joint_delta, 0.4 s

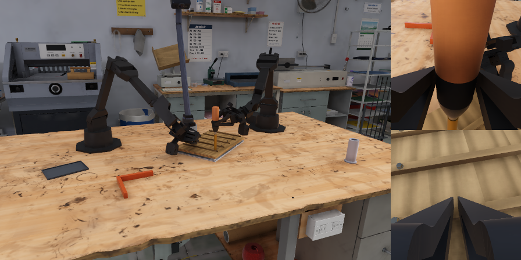R joints 42 25 105 61 57 -117, 286 -63 803, -38 64 -67, 86 51 0, 4. L joints 43 20 106 103 41 57, 363 2 910, 6 -94 -32, -100 -7 0, 30. Camera 1417 -471 1230, -90 33 -29, 34 94 1

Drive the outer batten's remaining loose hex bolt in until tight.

L505472497474477551490
